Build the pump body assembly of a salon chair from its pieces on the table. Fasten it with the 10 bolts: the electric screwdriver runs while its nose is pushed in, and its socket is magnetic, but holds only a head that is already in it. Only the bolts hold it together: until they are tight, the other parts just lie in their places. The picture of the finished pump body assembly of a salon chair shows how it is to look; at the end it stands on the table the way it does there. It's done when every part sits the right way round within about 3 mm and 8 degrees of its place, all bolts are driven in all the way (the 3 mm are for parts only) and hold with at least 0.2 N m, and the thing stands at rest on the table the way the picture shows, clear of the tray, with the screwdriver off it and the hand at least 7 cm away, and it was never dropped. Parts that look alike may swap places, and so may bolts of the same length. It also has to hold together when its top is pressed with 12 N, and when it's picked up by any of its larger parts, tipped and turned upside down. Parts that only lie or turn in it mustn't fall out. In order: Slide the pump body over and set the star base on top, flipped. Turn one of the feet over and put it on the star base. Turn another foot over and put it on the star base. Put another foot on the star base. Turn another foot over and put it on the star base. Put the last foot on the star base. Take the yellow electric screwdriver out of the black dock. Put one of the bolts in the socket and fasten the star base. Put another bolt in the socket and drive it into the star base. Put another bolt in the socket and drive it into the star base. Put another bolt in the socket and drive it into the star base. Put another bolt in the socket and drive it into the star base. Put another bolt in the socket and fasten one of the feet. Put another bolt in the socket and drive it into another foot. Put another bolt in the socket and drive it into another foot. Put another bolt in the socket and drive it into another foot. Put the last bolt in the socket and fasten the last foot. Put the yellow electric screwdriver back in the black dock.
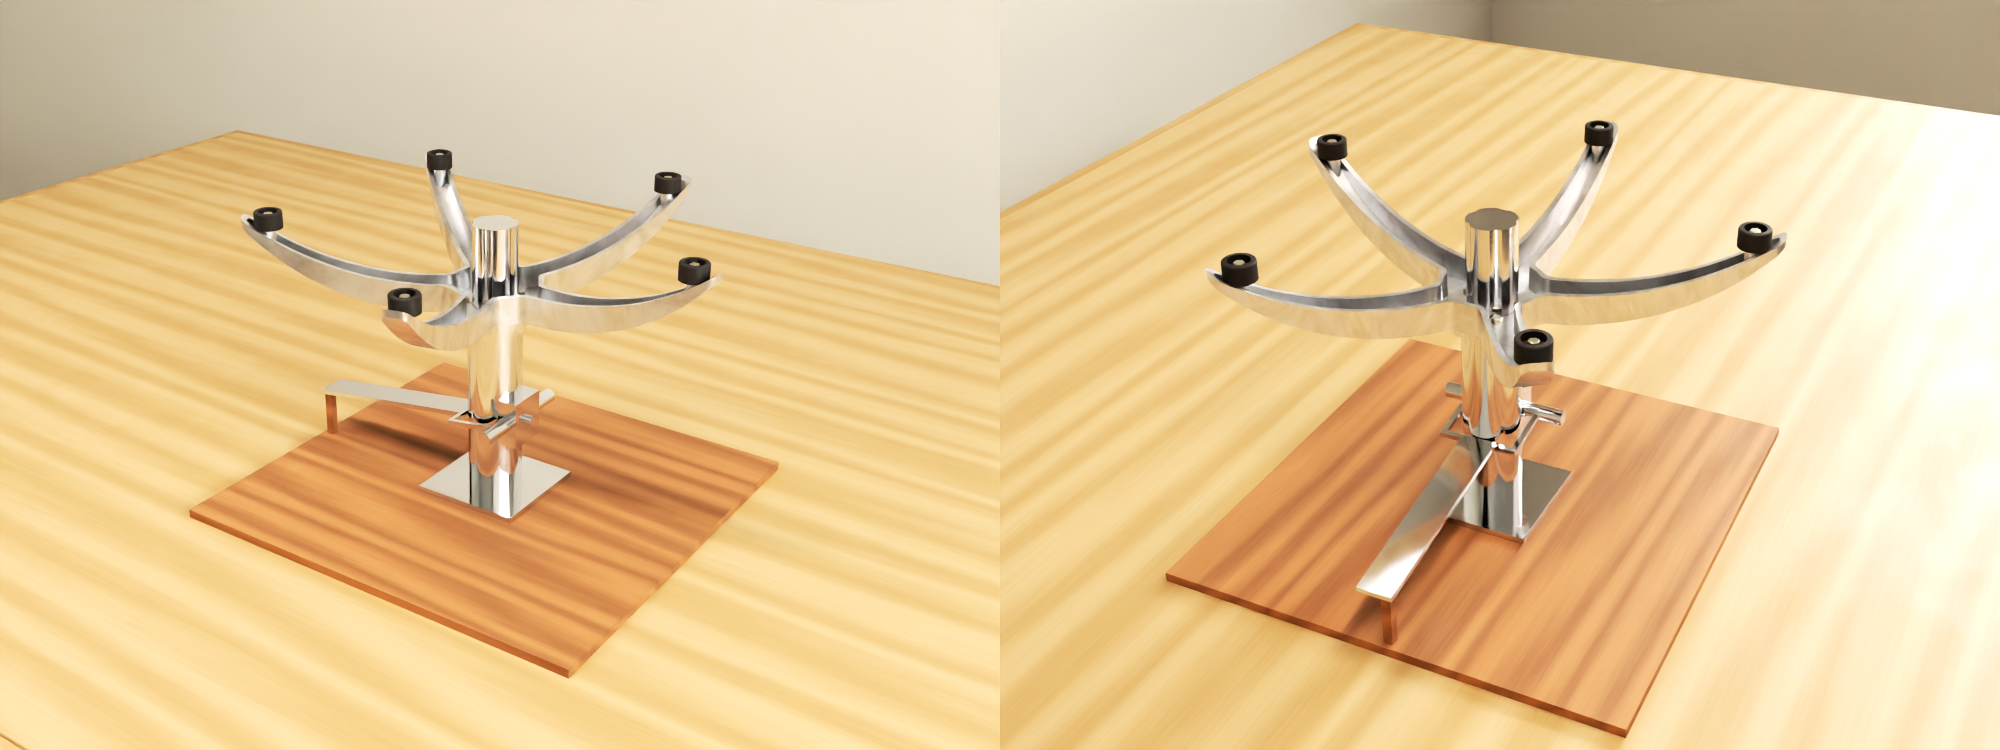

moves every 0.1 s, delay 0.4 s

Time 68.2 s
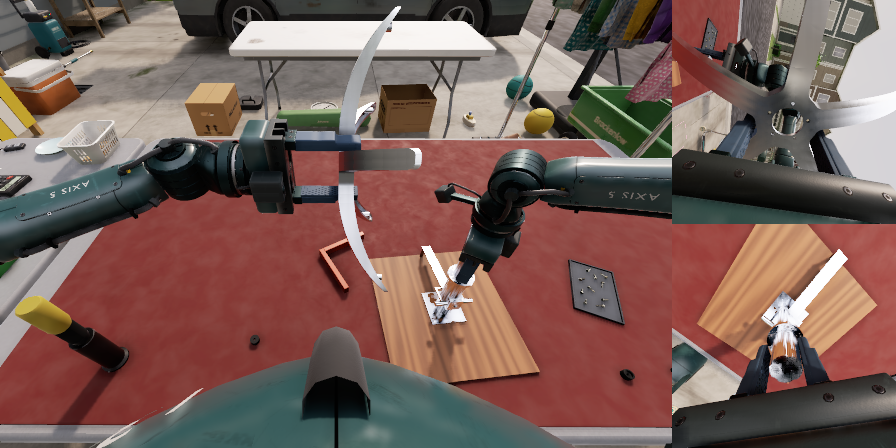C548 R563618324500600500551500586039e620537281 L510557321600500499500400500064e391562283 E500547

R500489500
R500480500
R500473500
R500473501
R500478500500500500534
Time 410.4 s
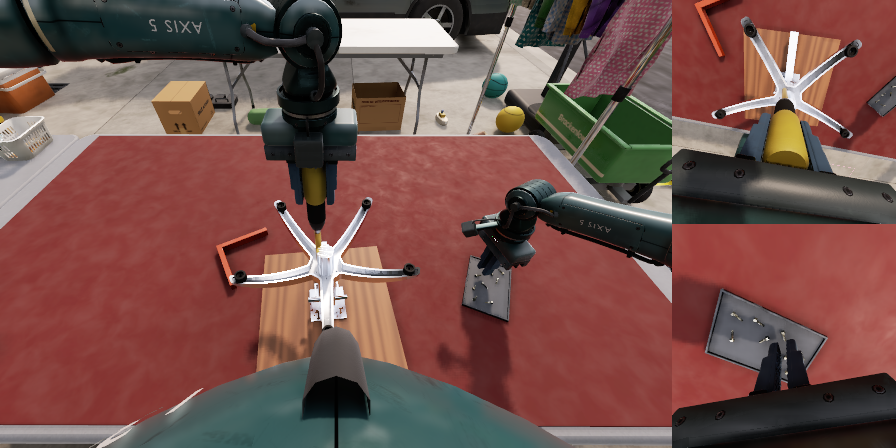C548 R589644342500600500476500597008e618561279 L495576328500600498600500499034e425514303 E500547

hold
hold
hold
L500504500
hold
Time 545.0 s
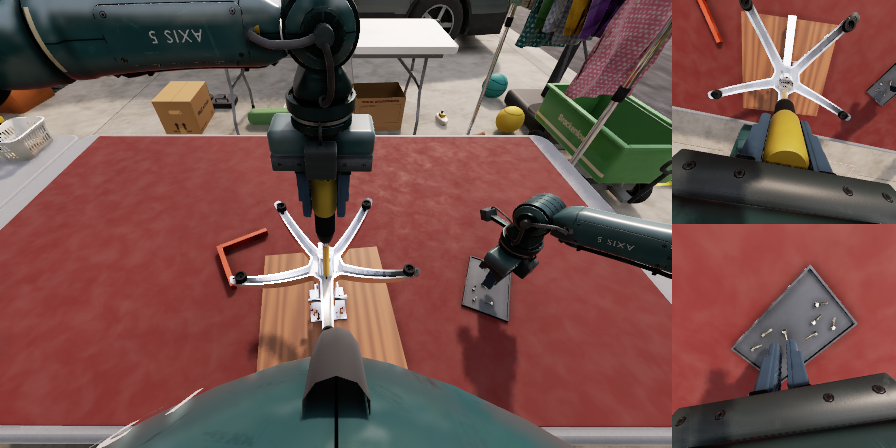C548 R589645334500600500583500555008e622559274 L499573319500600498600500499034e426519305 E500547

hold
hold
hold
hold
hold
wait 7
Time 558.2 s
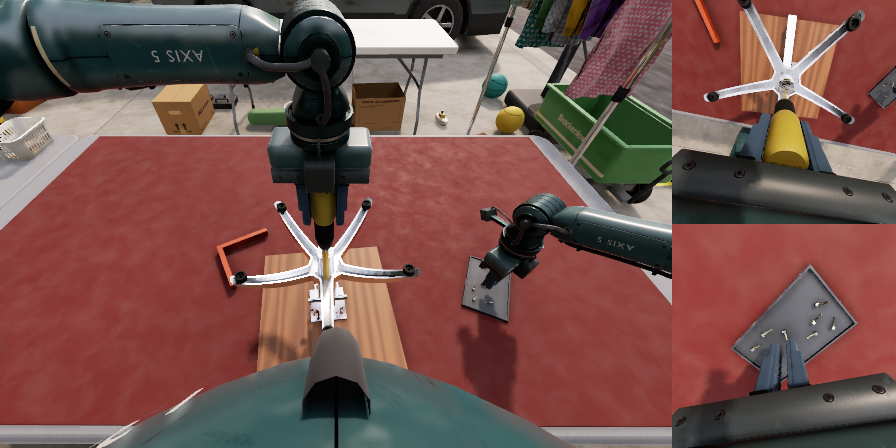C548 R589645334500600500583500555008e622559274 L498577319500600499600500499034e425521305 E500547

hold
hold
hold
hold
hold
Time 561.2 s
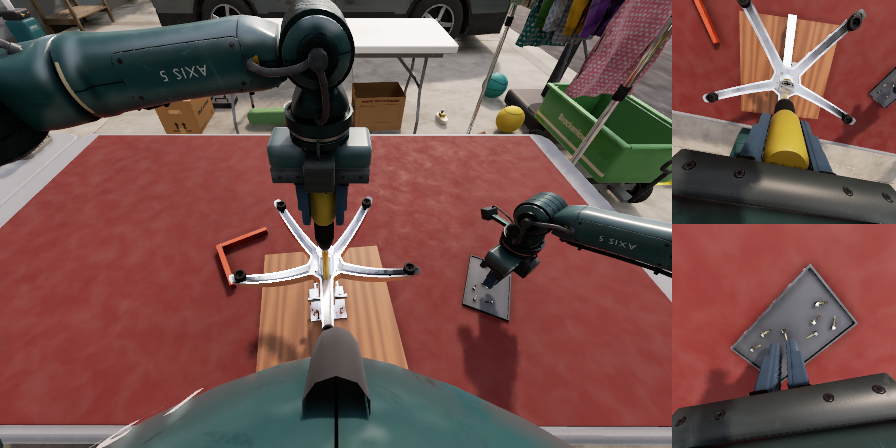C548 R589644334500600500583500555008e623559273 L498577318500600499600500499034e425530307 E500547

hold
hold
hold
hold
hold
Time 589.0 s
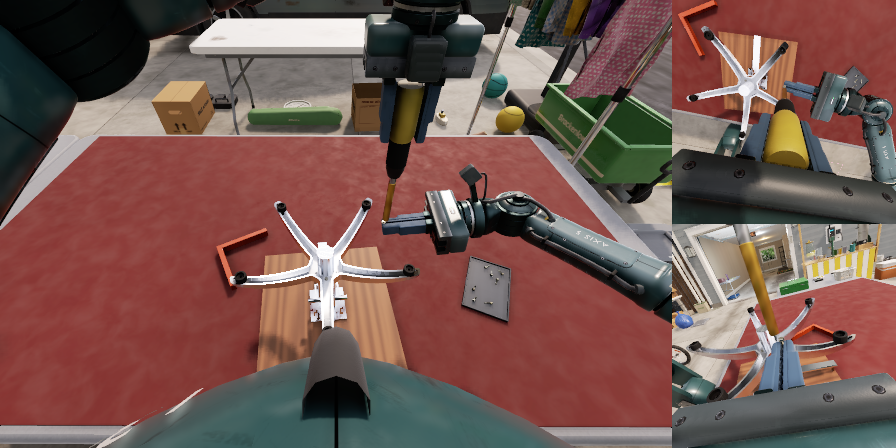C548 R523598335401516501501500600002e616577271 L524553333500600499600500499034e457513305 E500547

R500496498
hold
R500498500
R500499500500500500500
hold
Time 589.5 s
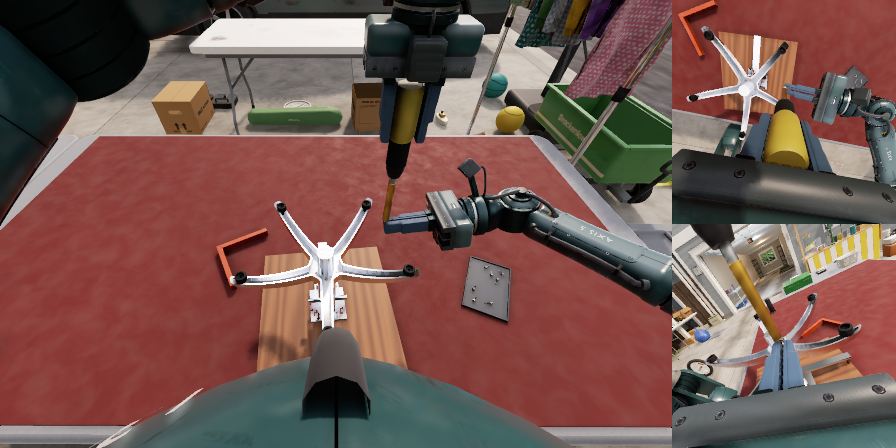C548 R524596333401516498501520598002e617575271 L524553333500600499600500499034e457513305 E500547

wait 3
R500499500
hold
hold
R500499499
R500499498
R500499498
R500499498
R500499499503500500500
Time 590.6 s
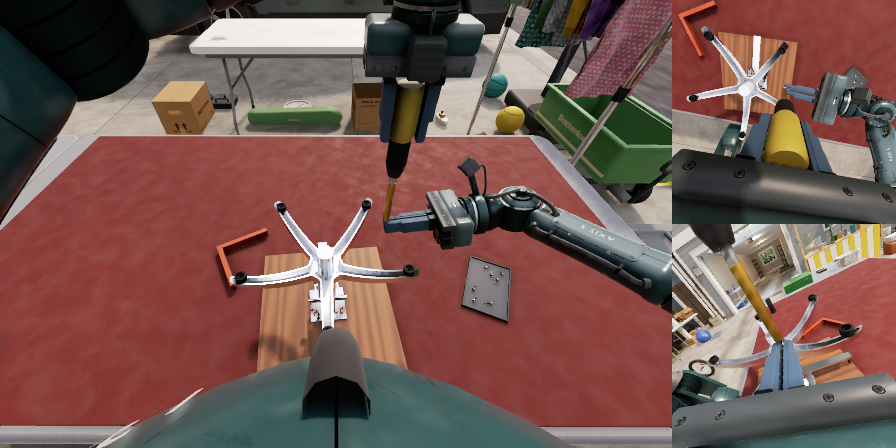C548 R524596333401516498501520598002e617574272 L524553333500600499600500499034e457513305 E500547

R499499500507500500500
R499499501511500500500e501499499 L500499500500502500500
R500499501514500501500 L500499500500505500500
R501500502511500501500 L500499500500511499500
R500500502506500500500 L500500501500518499500
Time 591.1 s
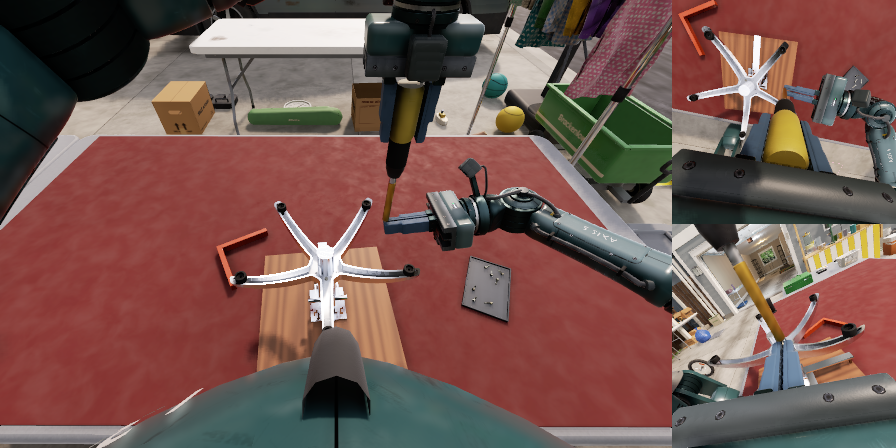C548 R524595333401516498502519598002e617574271 L524553333500600499600500499034e457513305 E500547

R500500502503500500500 L499500501500523500500
L499500500500527500500
L500499499500528500500
L499499500500528500500
L499499500500529500500
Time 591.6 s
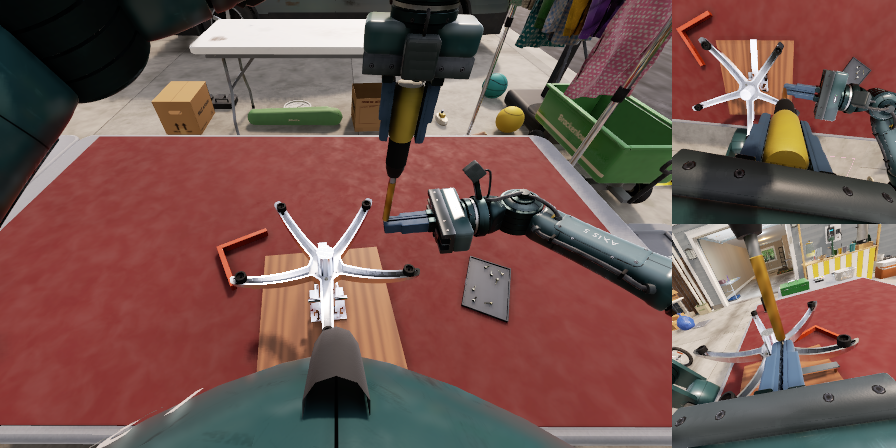C548 R524596333401516501502501600002e618575270 L524553333500600499599500483034e457514305 E500547

L499499500500529500500
L500499500499528500500
L500499500499528500500
L500499500500527500500
L499499500500525499500
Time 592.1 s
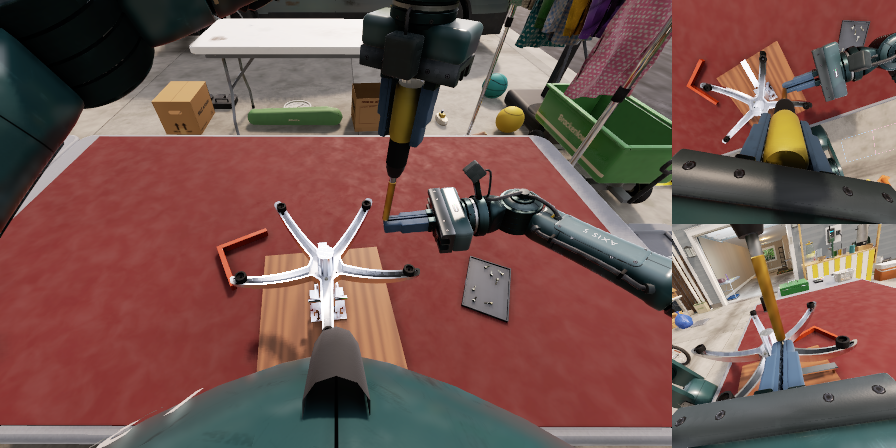C548 R524595334401516502502500600002e617575270 L524553333499600500578500437034e457515305 E500547

L499499500499515499500
L500499500499501500500
L501499500500493500500
R500500500 L501499499500493500500
L500499500500496500500
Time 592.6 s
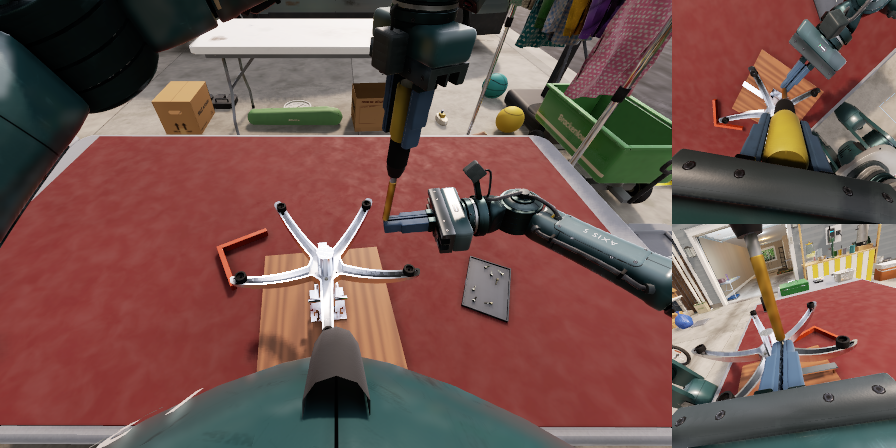C548 R524595334401516502502500600002e617575270 L523553333499600500539500408034e457516306 E500547

hold
hold
hold
hold
hold
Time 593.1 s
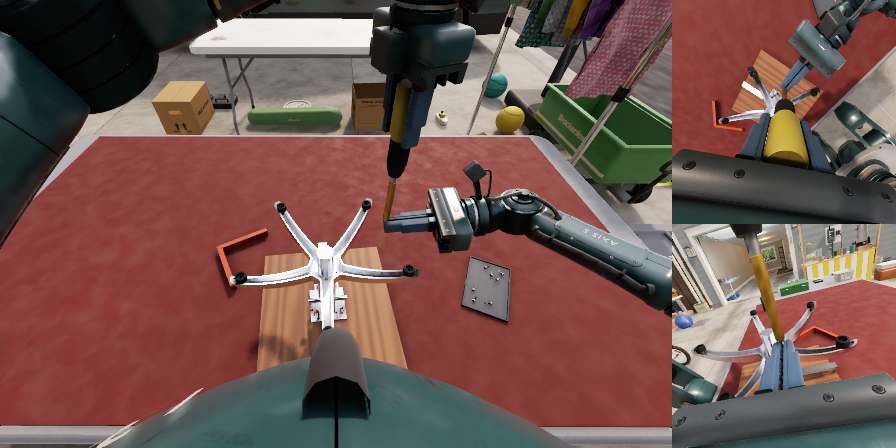C548 R524596334401516502502500600002e618575270 L524553333499600499542500409034e457516306 E500547

hold
R500501500
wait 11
R500501500
R500502500499500500500
R500501500493500500500
R500499500487500500500
R500499499487500500500
R500500499490500500500
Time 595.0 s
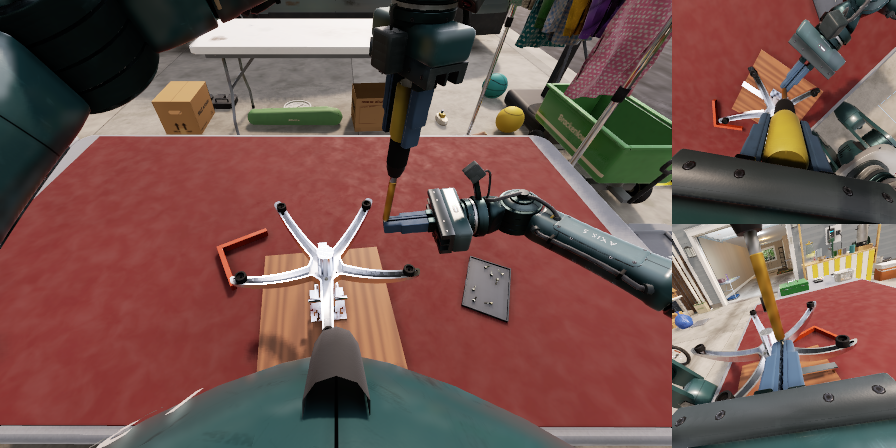C548 R524596334401516502502500600002e617575270 L523553334499600499542500409034e457516306 E500547

R500499499493500500500
R500498500496500500500
R499498500
hold
hold
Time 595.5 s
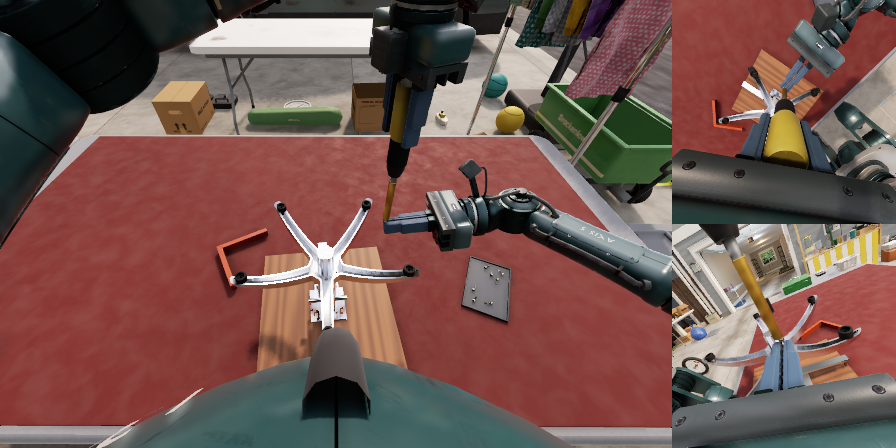C548 R524596334401515499502517599002e617575271 L523553334499600499542500409034e457516306 E500547

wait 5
R500499499
R501499498
R501498497
R501498497502500500500
R500499499506500500500
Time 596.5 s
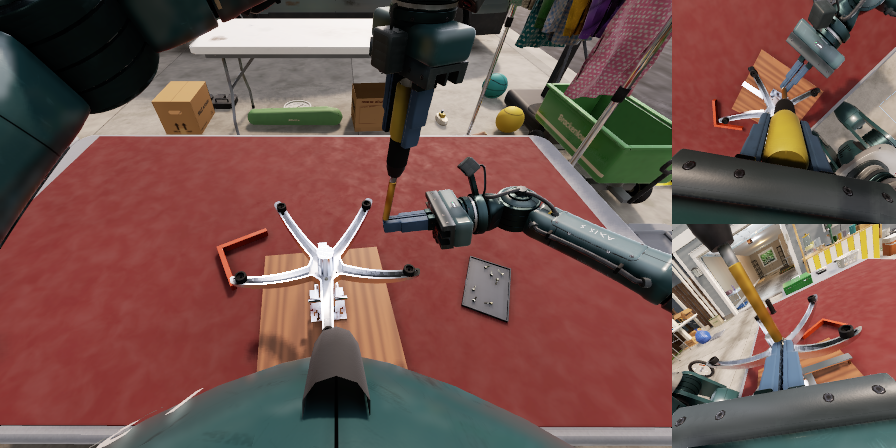C548 R523595334401515498502520598002e617574272 L523553334499600499542500409034e457516306 E500547

R500500500510499500500 L500500500500498500500
R500500502513499500500 L500500500501496500500
R500499502512500500500 L500500500501491500500
R500499502508500500500 L500500499501484500500
R500499501504500501500 L500500499500478500500
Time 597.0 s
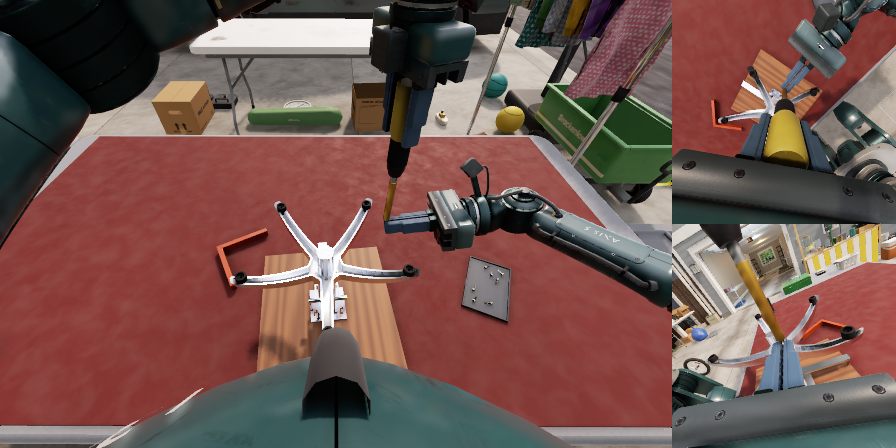C548 R524595333401516499502515599002e618574271 L524553333499600499543499410034e457516306 E500547

L500500499500474500500
R500499501 L500500499500472500500
L500499499500472500500
L500499499499472500500
L501499500499472500500
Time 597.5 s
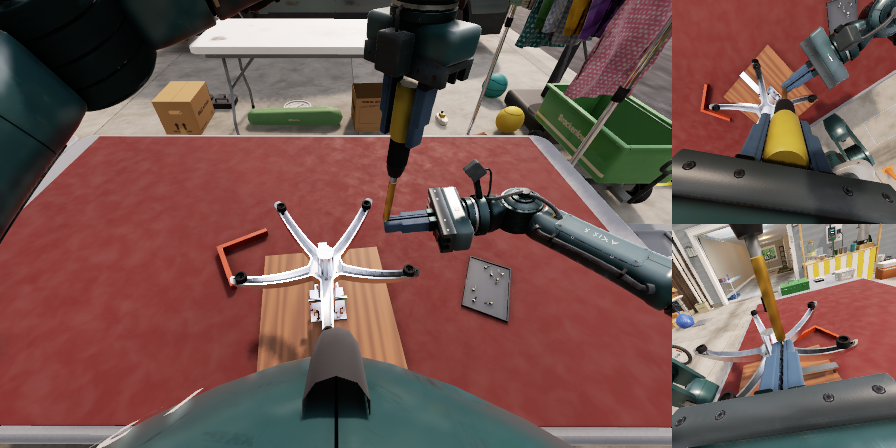C548 R524595333401515501501500600002e617575270 L524553333499600500565500424034e457516305 E500547

L501499499499471500500
L501499499500471500500
L501499499500472500500
L501499500499474500500
L501499500499482500500
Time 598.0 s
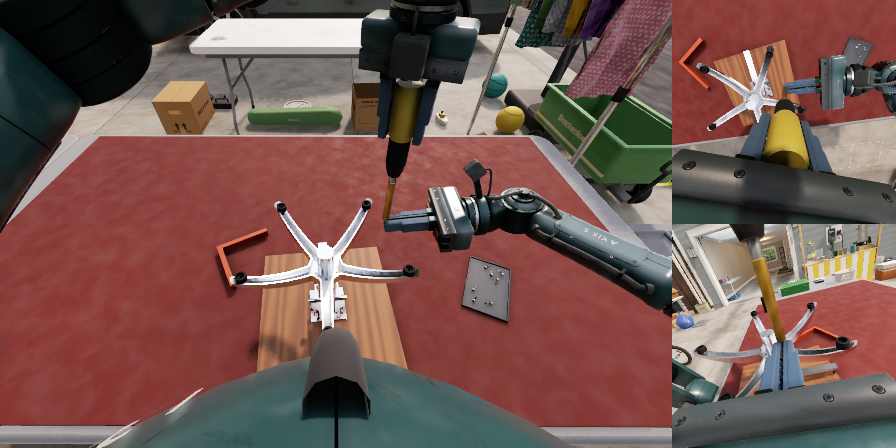C548 R524595334401515501501500600002e617575270 L524553333500600499594500466034e457514305 E500547

L501499500499496500500
L500499500500506500500
R500501500 L500500499500507500500
L500500499500505499500
R499501500
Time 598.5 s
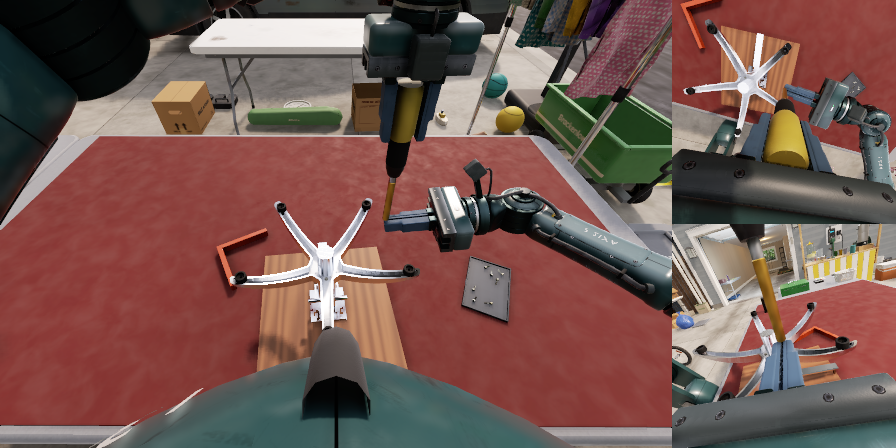C548 R524595334401515501501500600001e617575270 L524553333500600499600500508034e457513305 E500547

hold
hold
hold
hold
hold
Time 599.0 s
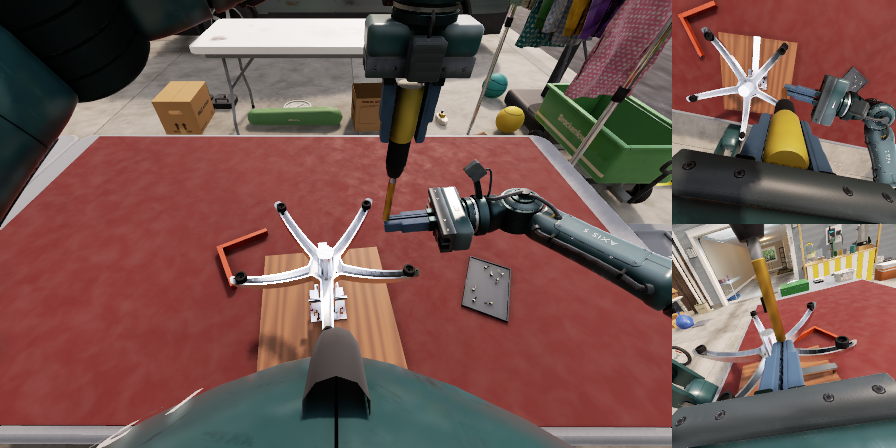C548 R524595334401515501501500600002e617576270 L524553333500600500600500499034e457513305 E500547

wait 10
L500498500499500499500
R500501500500500499515
R500501500500500499508
hold
hold
hold
R500500500
R500501500
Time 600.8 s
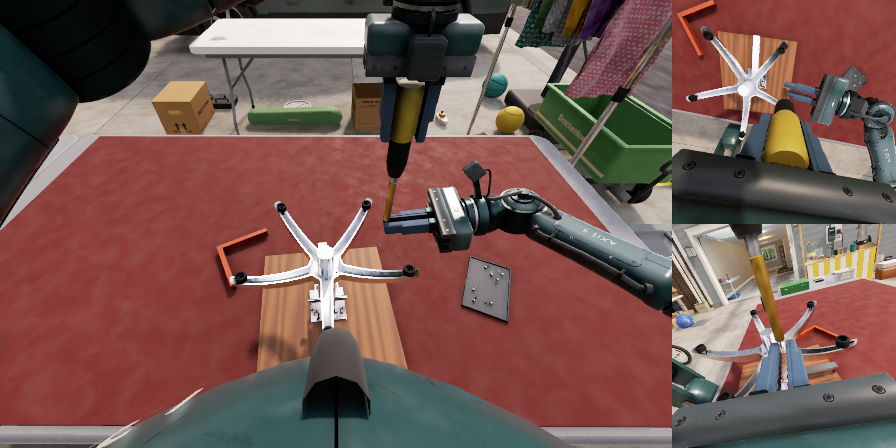C548 R524596334401516501501500600009e617576270 L524553333500600499600500499034e457514305 E500547

R500503500
R500504500
R504503500
R509501500
R518501501502500498500
R526503503504499495500
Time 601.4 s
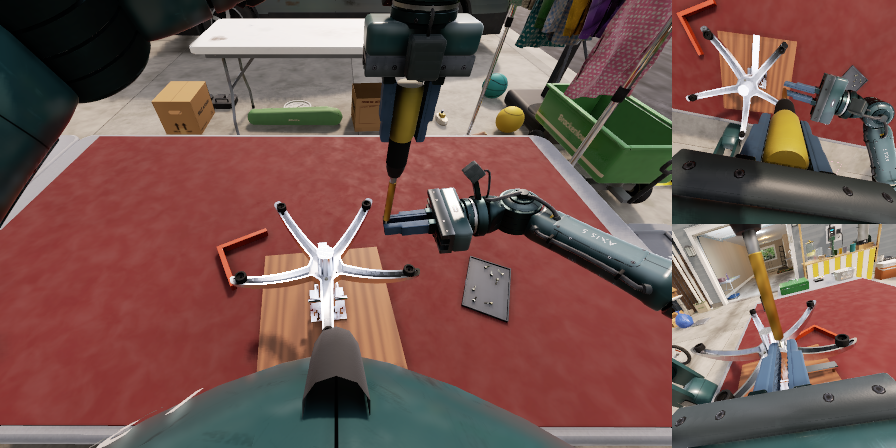C548 R524596334401516501501500600009e617576270 L524553333500600499600500499034e457514305 E500547

R535506502506498490500 L496499499
R542508500508497485500e516477493 L489499497
R548510500511495480500 L479498495
R553513503514493476500 L471498494500500501500
R551517504515491473500 L465498493
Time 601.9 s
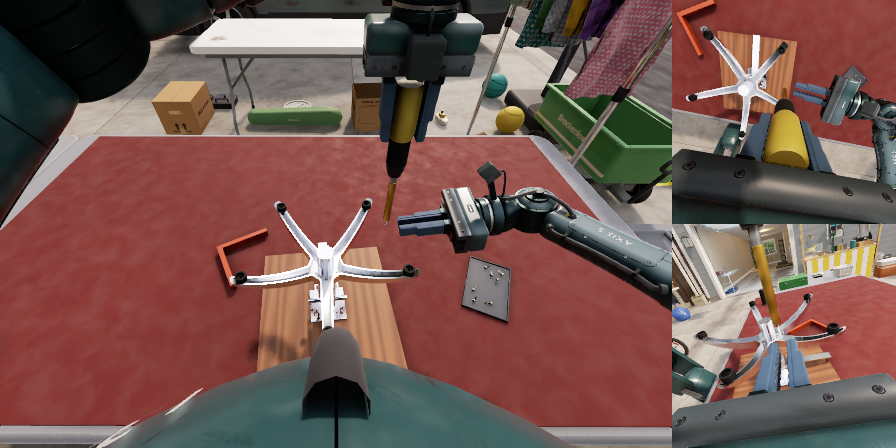C548 R532598334402521501500496600009e619574268 L524553333500600499600500499034e457514305 E500547

R547520504515490471500 L464499492
R541527503514488470500 L468503493499500500500
R537534502513486470500 L476509495
R531543502511484470500 L486516497
R526548502510483469500 L493523498
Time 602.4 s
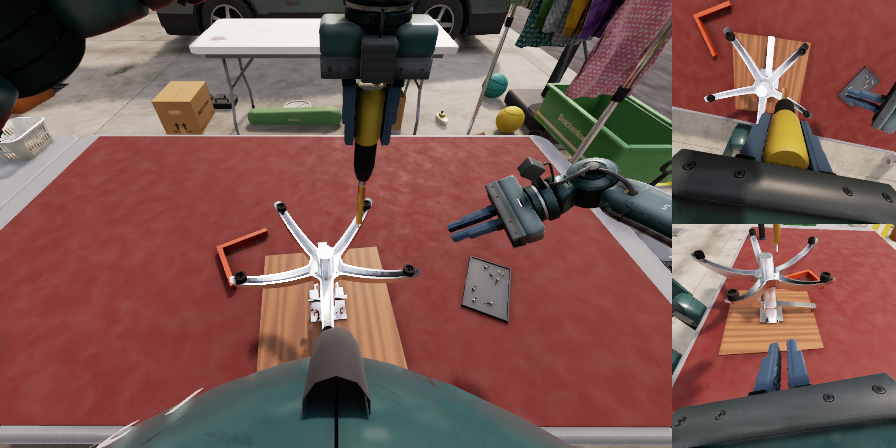C548 R558605335418558500483477596009e626563265 L511553330500600499600500499034e444513306 E500547

R521550501508482469500 L497527499
R519547500506483471500 L498527500
R517541499505485475500 L500523500
R513532498503488480500 L501518500
R509523498502492486500 L501512499
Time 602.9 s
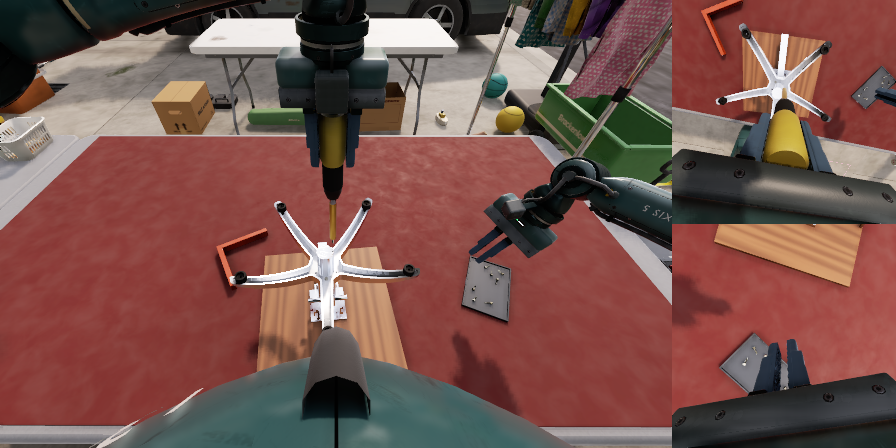C548 R575626336461592499445478580009e625560268 L501561328500600498600500499034e432517306 E500547

R505516499501495491500 L499507499
R503509499500497496500 L499503500
hold
hold
hold
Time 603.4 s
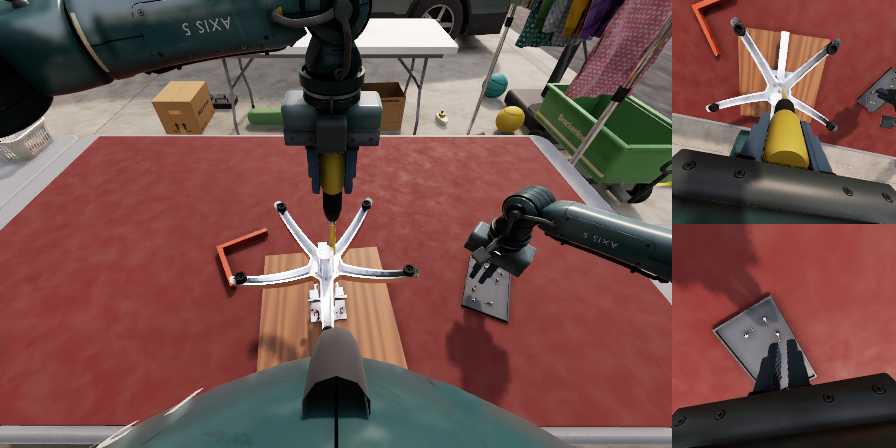C548 R583643336497600500424498564009e620564274 L501571328499600498600501499034e431523307 E500547

hold
hold
hold
hold
hold
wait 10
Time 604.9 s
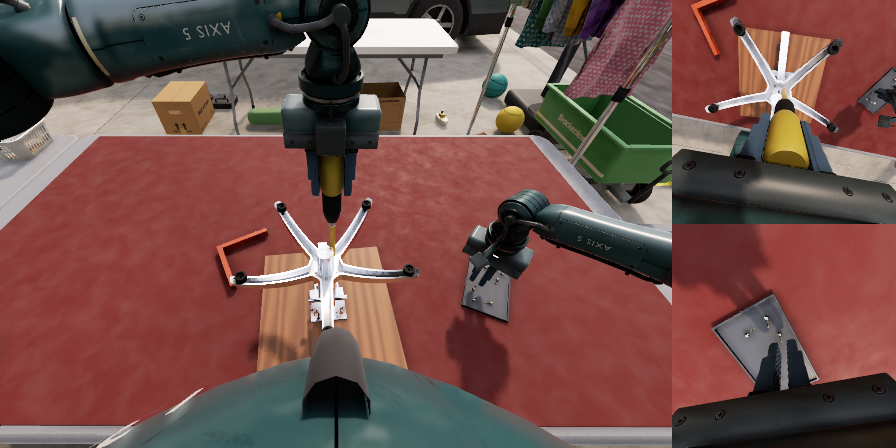C548 R583645336499600499422500563009e619565275 L501572328500600498600500499034e430523307 E500547

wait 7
L500500500
L500501500
L499503500
L499502500
L500501500
L500501500
L500502500
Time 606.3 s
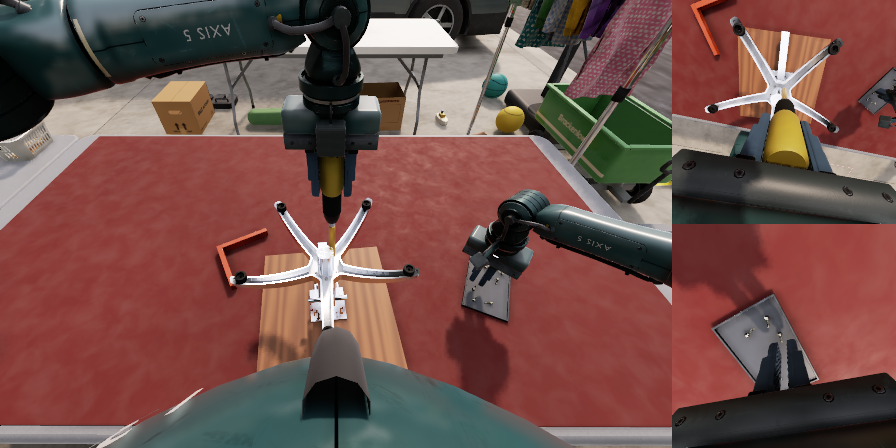C548 R583645336499600499422500563009e619565275 L501573328500600498600500499034e430523307 E500547

L499502499
L499503499
L499503500
L500499500
hold
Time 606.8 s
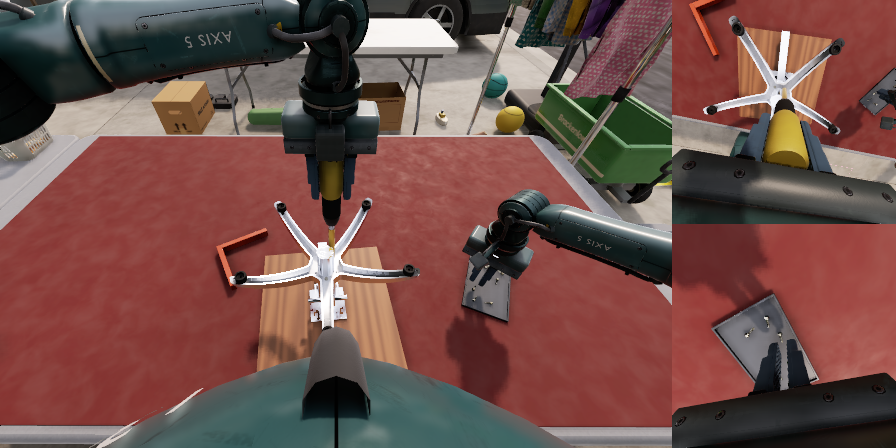C548 R583645336499600499422500563009e619565275 L501574328500600498600500499034e430524307 E500547

hold
hold
hold
hold
hold
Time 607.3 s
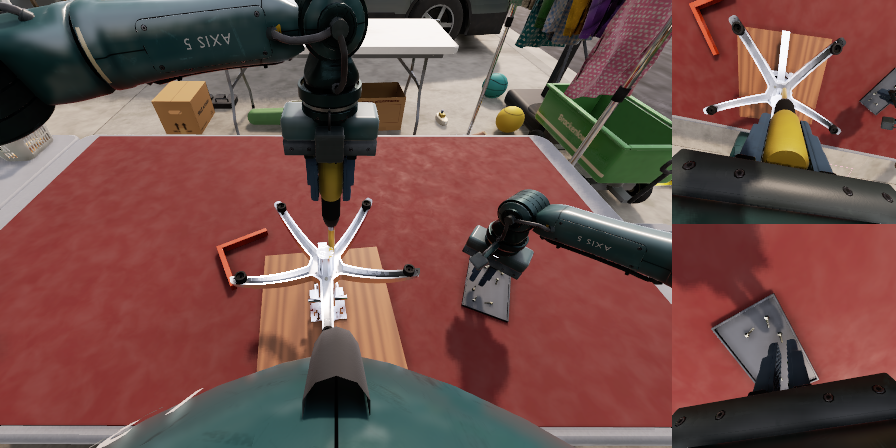C548 R583645336499600499422500563009e619565275 L501574328500600498600500499034e430524307 E500547

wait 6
L499499500
L499498500
hold
L500498500
L500499500
L501501500
hold
L500500500
hold
L500500499
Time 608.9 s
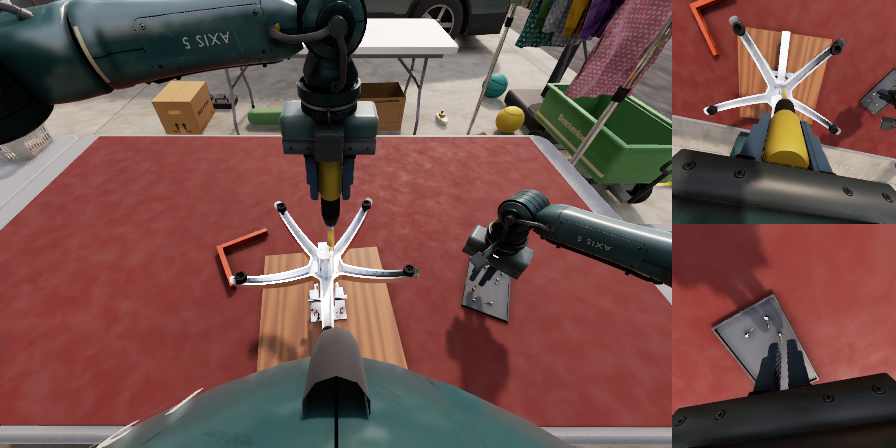C548 R583645336499600499422500563009e619565275 L501574328500600498600500499034e429524307 E500547

hold
L499501499
L500501500
L501500501
L501501501
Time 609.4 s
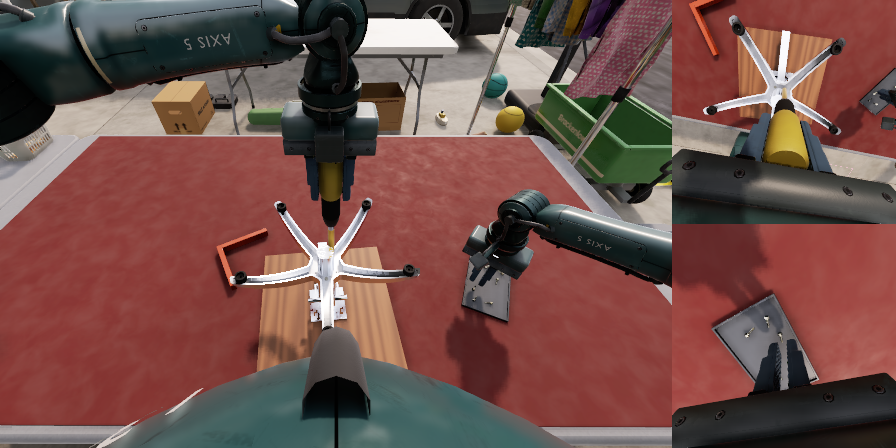C548 R583645336499600499422500563009e619565275 L501574328500600498600500499034e430524307 E500547

hold
hold
hold
hold
hold
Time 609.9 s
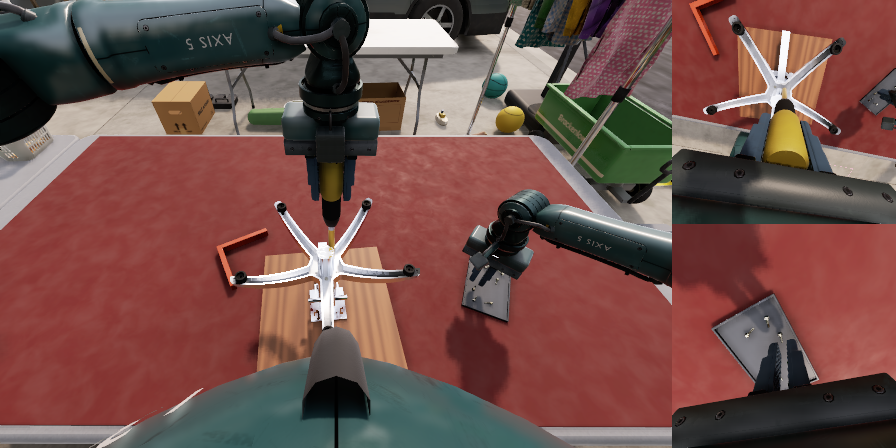C548 R583645336499600499422500563009e619565275 L501574328499600498600501499034e430524307 E500547

L500499500
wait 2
L500500499
L500502499
L499503500
L499503500
L499502500
L500502501
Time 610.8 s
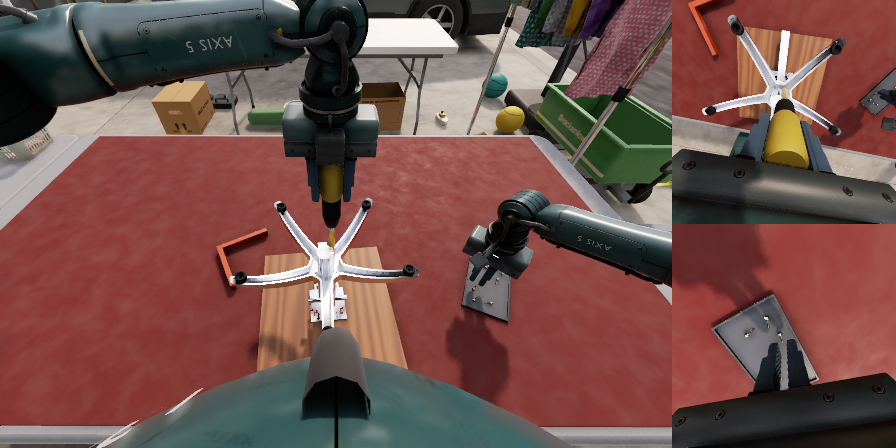C548 R583645336499600499422500563009e619565275 L501575328500600498600500499034e430525307 E500547

L500499500
hold
hold
hold
hold
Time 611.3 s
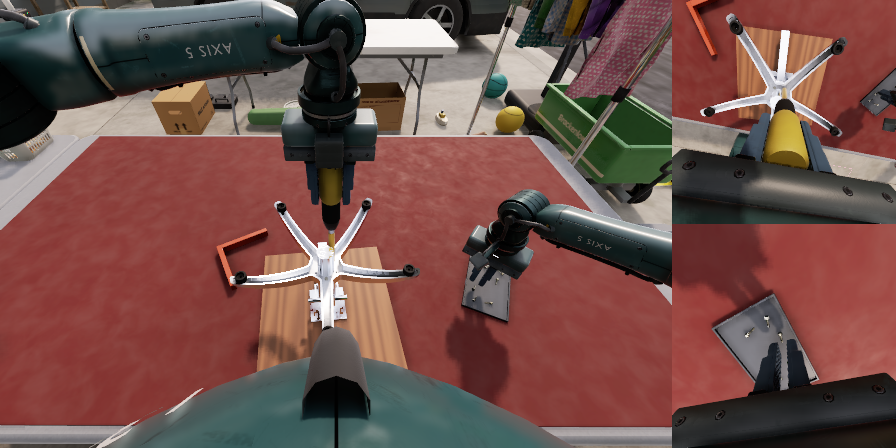C548 R583645336499600500422500563009e619565275 L501576328500600498600500499034e429525307 E500547

hold
hold
hold
hold
hold
L500501500
L499503500
L499505500
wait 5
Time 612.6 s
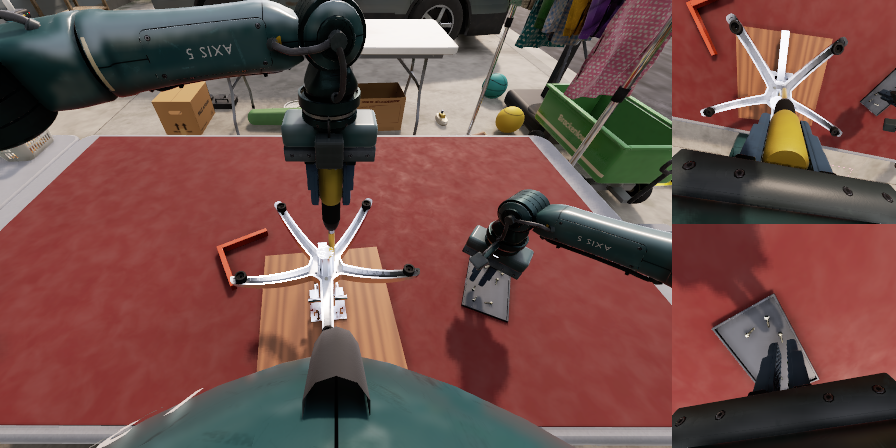C548 R583645336499600500422500563009e619565275 L501577328500600498600500499034e429526308 E500547

hold
L500504500
hold
hold
hold
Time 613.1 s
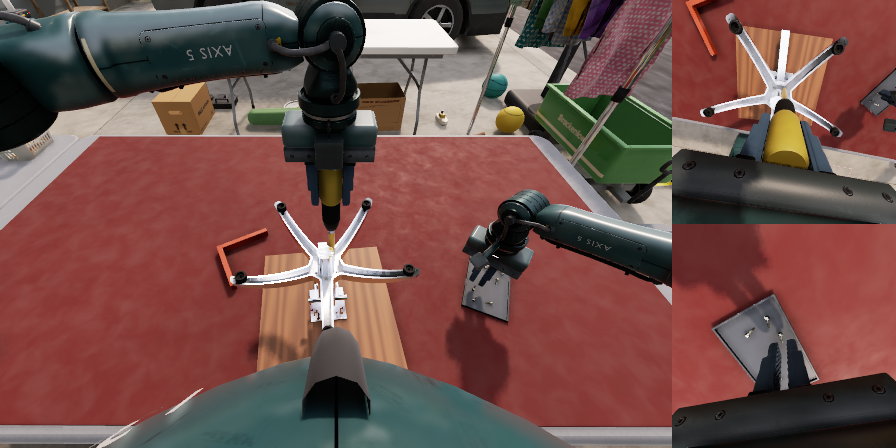C548 R583645336499600500422500563009e619565275 L501577328500600498600500499034e429526308 E500547

hold
hold
hold
L499504500
hold
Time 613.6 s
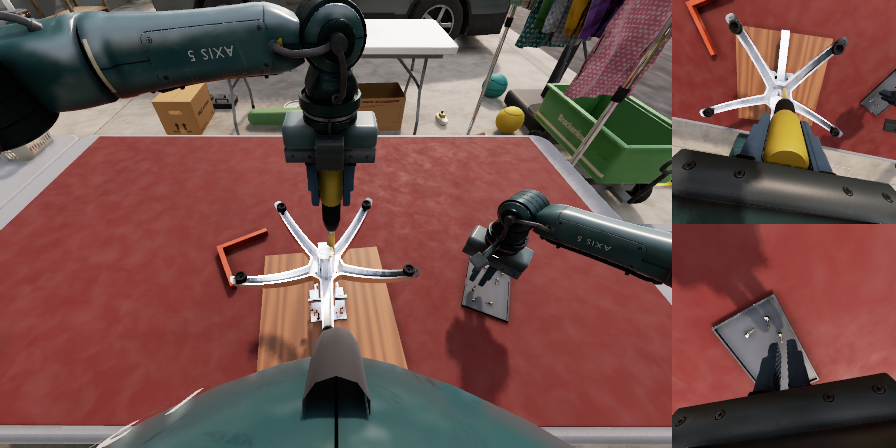C548 R583645336499600500422500563009e619565275 L501577328500600498600500499034e429526308 E500547

hold
hold
hold
hold
L500504500
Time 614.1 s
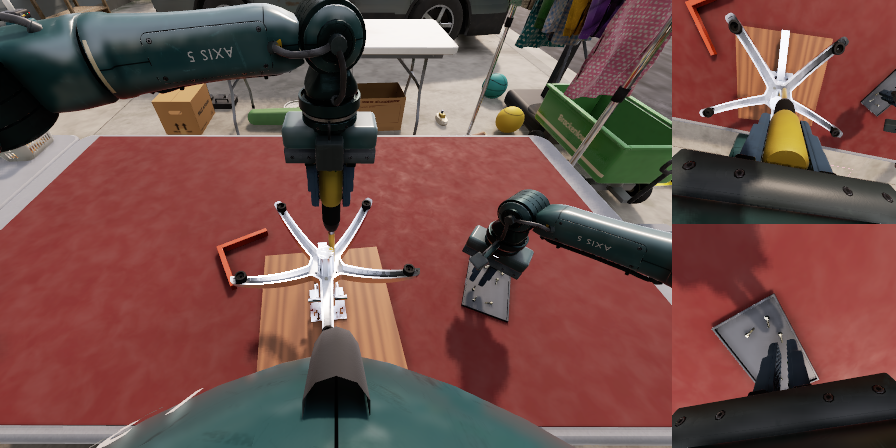C548 R583645336499600500422500563009e619565275 L501577328500600498600500499034e429526308 E500547

hold
hold
hold
hold
hold
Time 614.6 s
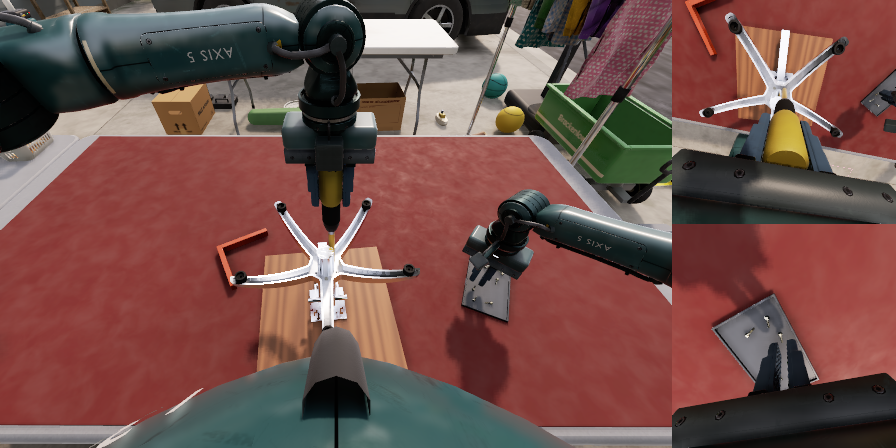C548 R583645336499600500422500563009e619565275 L501577328500600498600500499034e429526308 E500547

hold
L499504500
hold
hold
hold
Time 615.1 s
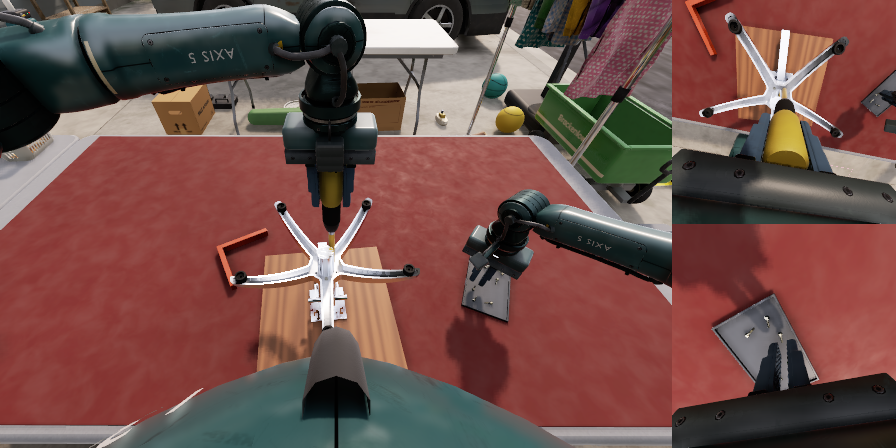C548 R583645336499600500422500563009e619565275 L501578328500600498600500499034e429526308 E500547

hold
hold
hold
L500504500
hold
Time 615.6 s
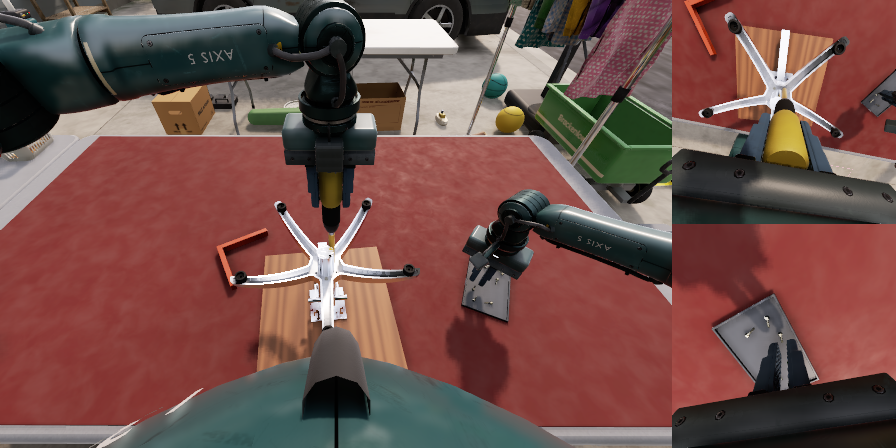C548 R583645336499600500422500563009e619565275 L501578328500600498600500499034e429526308 E500547

hold
hold
hold
hold
hold
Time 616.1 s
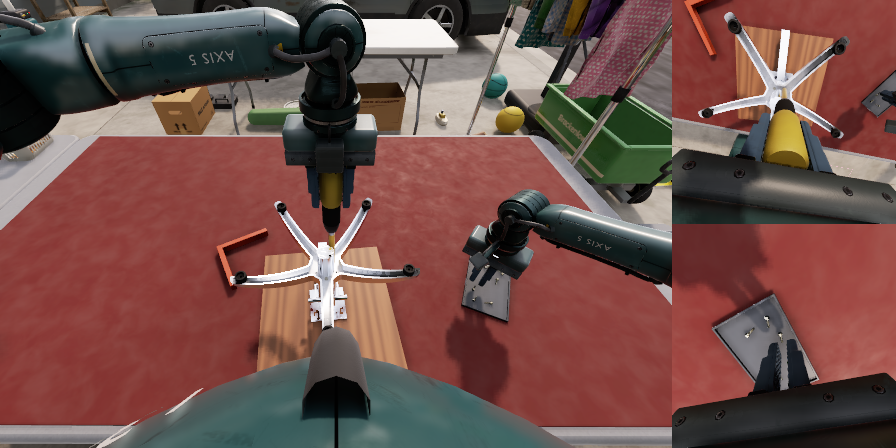C548 R583645336499600500422500563009e619565275 L501578328500600498600500499034e429526308 E500547

hold
L499504500
hold
hold
hold
